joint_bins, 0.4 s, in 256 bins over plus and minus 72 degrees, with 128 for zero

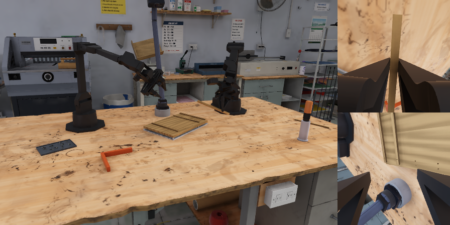R joints 47 1 105 47 63 3, 238 -82 959, -30 64 -71, 30 -64 -71, 45. L joints 38 0 116 12 29 -65, 402 180 890, 40 -43 -81, 91 4 42, 6. Camera 1417 -471 1230, -90 33 -29, 34 94 1

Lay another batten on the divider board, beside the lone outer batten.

128 128 128 128 128 128 175 143 133 122 130 122 95 0
